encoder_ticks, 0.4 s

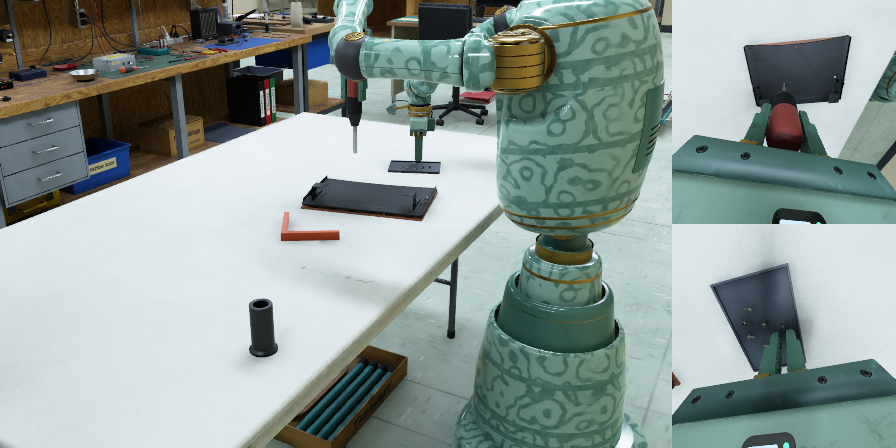R joints 98 46 -122 90 108 -67 -138, 504 -299 31, 0 0 -100, 36 -93 0, 9. L joints 96 10 -73 76 133 -133 19, 532 29 271, 0 0 -100, -100 9 0, 36. Torso joints 297. Base. Camera -322 1530 648, 48 -79 -38, -86 -51 -2
3164,2568,657,3069,3275,1283,478,9,3141,2163,1213,2918,3556,536,2259,36,297,0,0,2048

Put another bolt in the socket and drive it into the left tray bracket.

3139,2564,660,3057,3251,1307,461,9,3142,2164,1214,2919,3557,536,2259,26,297,0,0,2048
